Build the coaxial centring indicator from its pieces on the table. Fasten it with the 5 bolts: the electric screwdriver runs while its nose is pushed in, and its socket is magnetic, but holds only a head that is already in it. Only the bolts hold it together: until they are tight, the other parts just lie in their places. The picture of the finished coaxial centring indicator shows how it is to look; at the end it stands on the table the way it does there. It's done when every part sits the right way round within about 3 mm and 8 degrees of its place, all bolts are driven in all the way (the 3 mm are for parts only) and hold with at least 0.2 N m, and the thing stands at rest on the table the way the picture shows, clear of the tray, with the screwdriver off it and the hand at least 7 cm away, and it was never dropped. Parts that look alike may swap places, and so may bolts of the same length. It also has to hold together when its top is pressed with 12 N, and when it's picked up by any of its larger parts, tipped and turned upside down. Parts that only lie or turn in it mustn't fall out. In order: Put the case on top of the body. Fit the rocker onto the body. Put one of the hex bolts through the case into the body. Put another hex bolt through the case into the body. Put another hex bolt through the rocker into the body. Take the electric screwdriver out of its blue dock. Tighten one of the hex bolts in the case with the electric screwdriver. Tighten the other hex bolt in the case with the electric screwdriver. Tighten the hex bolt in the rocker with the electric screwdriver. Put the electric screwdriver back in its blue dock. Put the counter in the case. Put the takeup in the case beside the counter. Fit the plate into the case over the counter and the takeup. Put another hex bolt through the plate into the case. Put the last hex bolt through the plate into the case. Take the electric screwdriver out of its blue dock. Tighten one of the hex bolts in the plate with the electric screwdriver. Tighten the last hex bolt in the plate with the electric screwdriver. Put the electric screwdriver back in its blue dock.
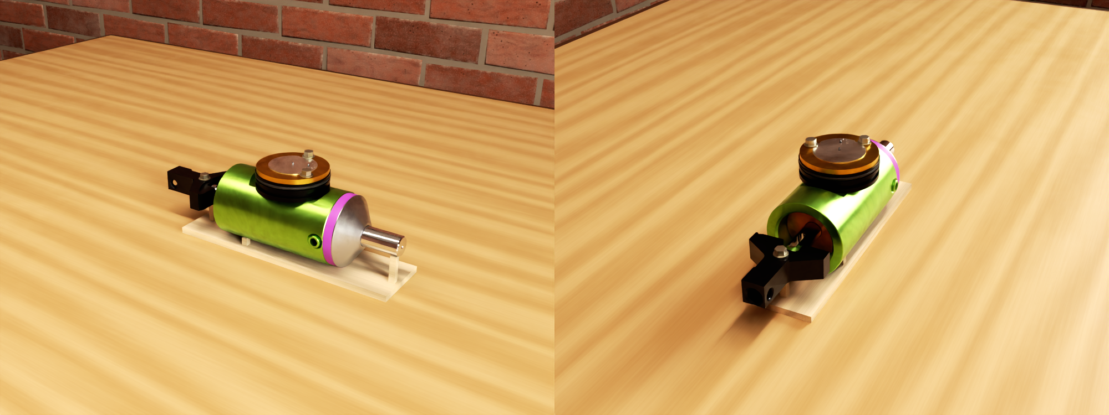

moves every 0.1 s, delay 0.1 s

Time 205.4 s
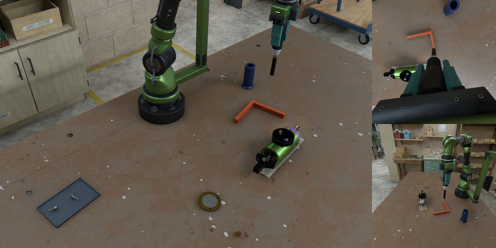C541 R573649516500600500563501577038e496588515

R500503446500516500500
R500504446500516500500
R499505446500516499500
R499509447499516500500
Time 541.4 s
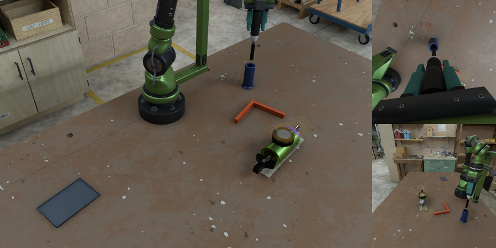C541 R561658559500600500600500497037e494587521

R500516499e508502495
R500518499
R500521499
R499526501
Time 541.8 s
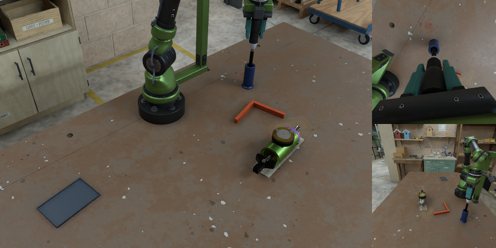C541 R561667559500600500600500496037e497588519

R500530501
R500530501
R500527500
R500520500
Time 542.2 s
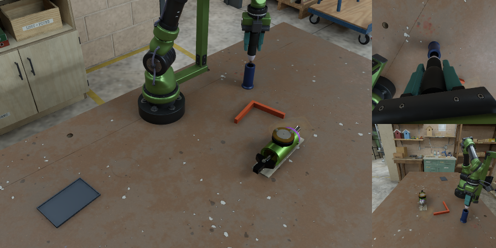C541 R561679559500600500600500496037e503590518

R500514500
R500509500
R500506500
R500504500
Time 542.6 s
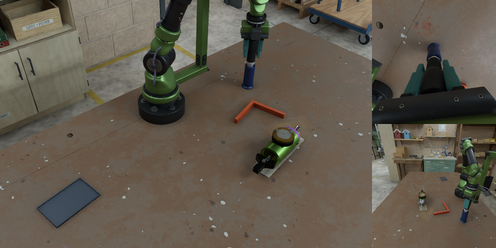C541 R561684559500600500600500496037e505591517

R500502500
hold
R500500500
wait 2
R500499500
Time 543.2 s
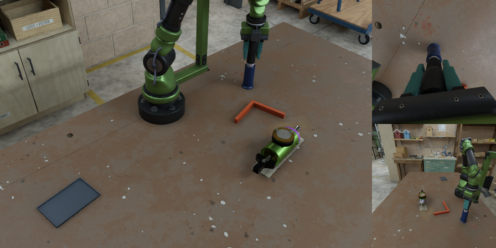C541 R561685559500600500600500496037e506591517

R500500500500500501517
hold
hold
hold
hold
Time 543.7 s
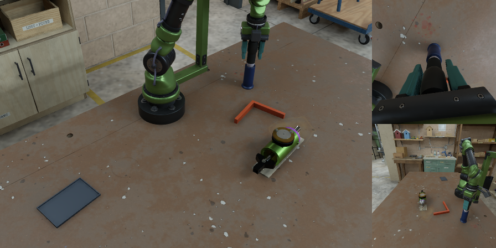C541 R561685559500600500600500496054e506591517

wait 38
R500497500500500500506
R500491500
R500483500
R500475500
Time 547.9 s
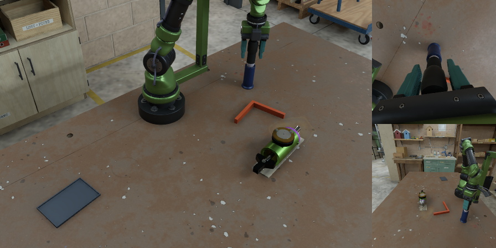C541 R561683559500600500600500496057e504590518

R500469501
R499468500
R499473500
R500481500
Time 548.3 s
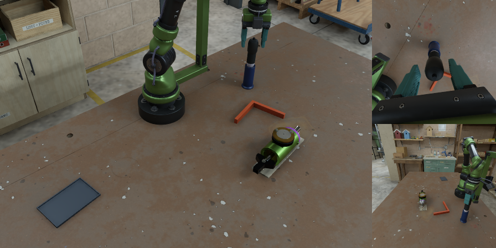C541 R561670559500600500600500496060e498588519

R501489500
R501494500
R500497500
R500498500
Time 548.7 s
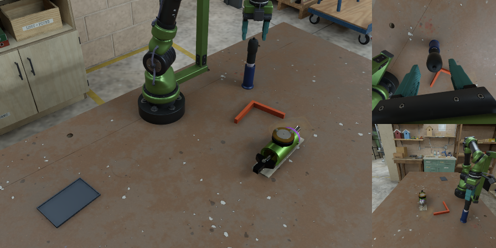C541 R561665559499600500600501496060e497588520

hold
hold
hold
hold
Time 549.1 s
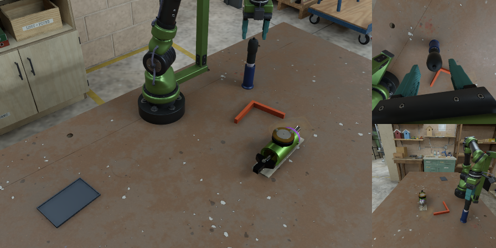C541 R561665559500600500600500496060e497588520

hold
hold
hold
hold
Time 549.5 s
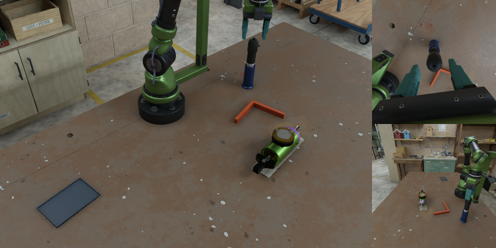C541 R561665559500600500600501496060e497588520

hold
hold
hold
hold
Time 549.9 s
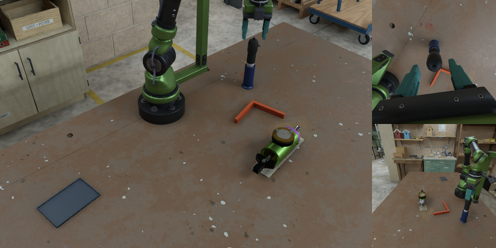C541 R561665559499600500600501496060e497588520

done
